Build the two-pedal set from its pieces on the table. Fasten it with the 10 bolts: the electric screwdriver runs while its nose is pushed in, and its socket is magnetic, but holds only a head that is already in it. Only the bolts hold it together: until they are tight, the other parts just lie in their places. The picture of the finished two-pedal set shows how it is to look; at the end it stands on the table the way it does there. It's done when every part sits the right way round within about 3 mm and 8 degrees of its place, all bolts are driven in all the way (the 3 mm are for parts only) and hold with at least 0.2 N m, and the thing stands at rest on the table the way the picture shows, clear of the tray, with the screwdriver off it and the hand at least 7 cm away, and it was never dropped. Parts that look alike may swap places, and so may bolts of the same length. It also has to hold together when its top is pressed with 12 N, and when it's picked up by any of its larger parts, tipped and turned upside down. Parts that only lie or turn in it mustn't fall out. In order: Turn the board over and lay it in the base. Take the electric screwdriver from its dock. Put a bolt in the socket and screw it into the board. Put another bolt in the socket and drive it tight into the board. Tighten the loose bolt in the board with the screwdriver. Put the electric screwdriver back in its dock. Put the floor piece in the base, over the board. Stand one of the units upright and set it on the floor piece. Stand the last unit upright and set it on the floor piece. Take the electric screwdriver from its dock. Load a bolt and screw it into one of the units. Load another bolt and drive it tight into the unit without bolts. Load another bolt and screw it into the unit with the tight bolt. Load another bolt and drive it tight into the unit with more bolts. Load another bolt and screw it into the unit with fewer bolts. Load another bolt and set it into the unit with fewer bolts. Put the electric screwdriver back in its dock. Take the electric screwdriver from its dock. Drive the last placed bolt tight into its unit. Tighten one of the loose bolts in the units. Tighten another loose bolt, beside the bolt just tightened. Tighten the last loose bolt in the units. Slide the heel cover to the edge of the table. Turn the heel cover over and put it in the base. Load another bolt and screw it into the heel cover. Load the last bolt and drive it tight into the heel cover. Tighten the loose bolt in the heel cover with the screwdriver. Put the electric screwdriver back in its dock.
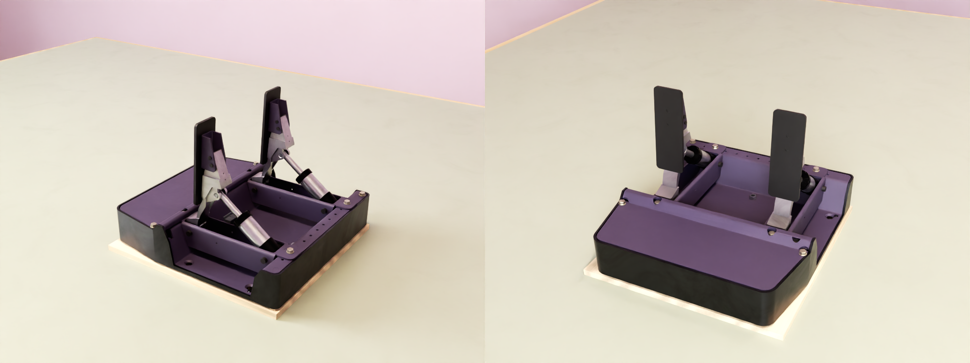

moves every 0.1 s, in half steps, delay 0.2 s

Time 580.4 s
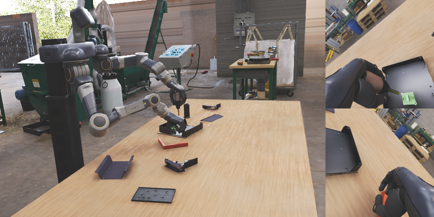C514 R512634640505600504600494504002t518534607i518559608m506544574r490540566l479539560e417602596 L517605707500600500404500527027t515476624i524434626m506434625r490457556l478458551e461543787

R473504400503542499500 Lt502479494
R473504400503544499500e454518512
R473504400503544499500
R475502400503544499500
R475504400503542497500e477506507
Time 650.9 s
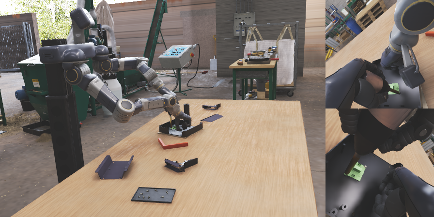C514 R521643688500600499572501569002t518534607i518560608m506543574r490540566l479539560e448589614 L505614704500600500404500527025t516474624i525434626m506434625r490457556l478458551e460551788

L497508501
L497510501
L499510502
L499510502
L497512501
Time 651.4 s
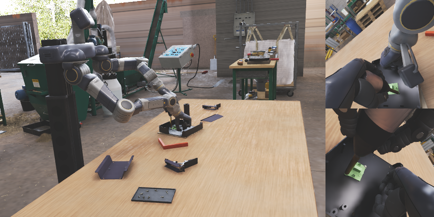C514 R521643688500600499572501569002t518534607i518560608m506543574r490540566l479539560e448589614 L505614704500600500404500527025t516474624i524434626m505434625r490457556l478458551e460551788

L497512501
L497514501
hold
L499514502
Lt503462484
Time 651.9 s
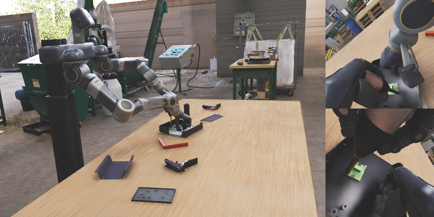C514 R521643688500600499572501569002t518534607i518560608m506543574r490540566l479539560e448589614 L505615704500600500404500527025t516474624i524434626m505434625r490457556l478458551e460551788

L497514501
hold
hold
hold
hold
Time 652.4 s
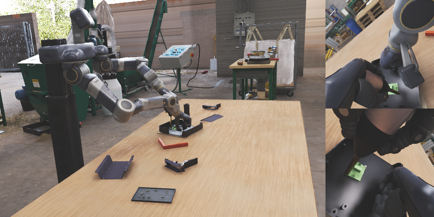C514 R521643688500600499572501569002t518534607i518560608m506543574r490540566l479539560e448589614 L505615704500600500404500527025t516474624i524434626m505434625r490457556l478458551e460552787

hold
hold
hold
hold
hold
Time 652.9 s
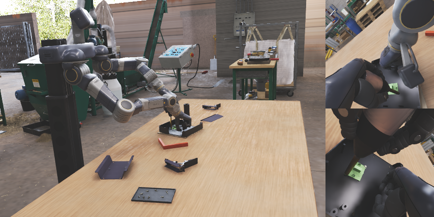C514 R521643688500600499572501569002t518534607i518560608m506543574r490540566l479539560e448589614 L505615704500600500404500527025t516474624i524434626m505434625r490457556l478458551e460552787

hold
Lt502462484
hold
hold
hold
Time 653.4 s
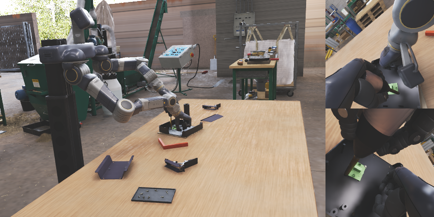C514 R521643688500600499572501569002t518534607i518560608m506543574r490540566l479539560e448589614 L505615704500600500404500527025t516474624i524434626m505434625r490457556l478458551e460552787

hold
Li498521493m501514494
Lt494462484i498522493m501512495
Lt494462484
L498510499500502500500i497521493m500515494
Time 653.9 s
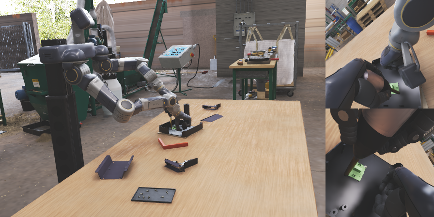C514 R521643688500600499572501569002t518534607i518560608m506543574r490540566l479539560e448589614 L505615704500600500404500527025t519475624i524434626m505435624r490457556l478458551e460552787

hold
Lt502462484
Lt503462484i496519493
hold
Lt504462484
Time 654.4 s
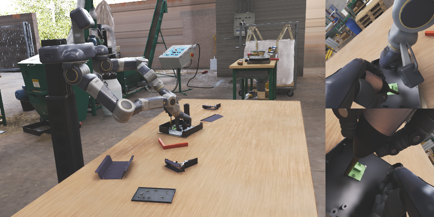C514 R521643688500600499572501569002t518534607i518560608m506543574r490540566l479539560e448589614 L505615704500600499404500528025t513475624i525435626m506434625r490457556l478458551e460552788

hold
hold
hold
hold
L497508503t504466487i497517494m500514494
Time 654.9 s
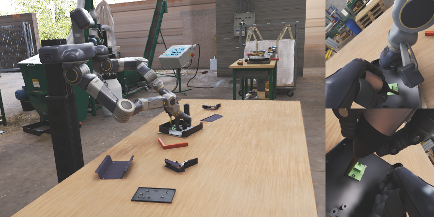C514 R521643688500600499572501569002t518534607i518560608m506543574r490540566l479539560e448589614 L505615704500600499404500528025t513475624i524435626m506434625r490457556l478458551e460552788

L497504503t503469489i498515495m500513495
L497500501t503472491i498514496m500511496e503492497
L497494501t502475492i498513496m500510496
Lt501488497i498506498m500505498
Lt500499500i499500500m500501500
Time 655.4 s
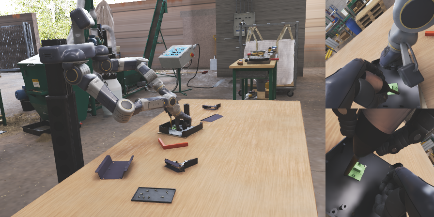C514 R522643688500600499572501569002t518534607i518560608m506543574r490540566l479539560e448589614 L505614704500600499404500528026t514475624i525435626m506433625r490457556l478458551e460550788

L497502501503500499500t500501500i500498500m500499500
Li500501500r500501502l500501502
Lt502489498i499506498m500503499r500503509l501503508
L500500500502500501500t502482496i498510497m500507498r500502506l501502506
Lt503477494i498512497m500510497r500500501l501500501
